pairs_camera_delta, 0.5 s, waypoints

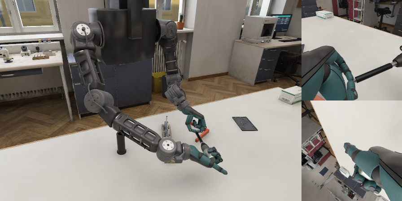R 281 189 732, 87 -47 -16, 49 81 32, 0, tips 66 95 80, 22 37 72, 5 32 65, -11 36 70. L 220 161 931, 0 100 -8, -100 0 3, 0, tips 17 -39 106, 19 -53 107, 7 -44 64, -10 -43 58. Base. Camera 685, 1 -89 -46

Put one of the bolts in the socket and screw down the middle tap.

R: position x=+0 y=+0 z=-1 rotation rx=+0.2 ry=-0.1 rz=+0.2 thumb thumb_x=-3 thumb_y=+1 thumb_z=+0 index index_x=+0 index_y=+2 index_z=-6 middle middle_x=+0 middle_y=+2 middle_z=-6 ring ring_x=+0 ring_y=+1 ring_z=-6 | L: position x=-2 y=-5 z=-1 rotation rx=+7.8 ry=-4.6 rz=-1.3 thumb thumb_x=+1 thumb_y=-3 thumb_z=+0 index index_x=+1 index_y=+4 index_z=-3 middle middle_x=+0 middle_y=+0 middle_z=+0 ring ring_x=+0 ring_y=+0 ring_z=+0
